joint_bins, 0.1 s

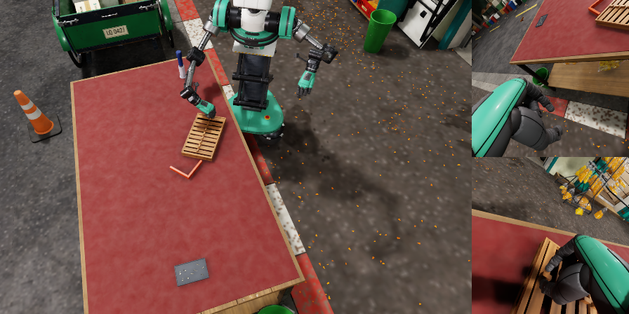R joints 63 24 -35 55 82 -85 -75, 613 -158 46, 1 9 -100, 6 99 9, 6, tips 15 31 124, 16 61 126, 6 42 70, -10 40 64, -21 40 58. L joints 54 61 -15 103 70 -88 7, 541 350 262, 0 -1 -100, -96 26 0, 14, tips 15 -26 124, 15 -67 126, 6 -43 75, -10 -40 66, -21 -39 59. Torso joints 204. Base. Camera 1896 303 1579, -55 -13 -83, -21 98 -2

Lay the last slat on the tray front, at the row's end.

128 128 128 128 128 128 128 27 128 128 128 128 128 128 128 129 129 128 128 128 128 128 128 128 128 128 128 128 128 128 38 128 128 128 128 128 128 128 128 128 128 128 128 128 128 128 128 128 128 128
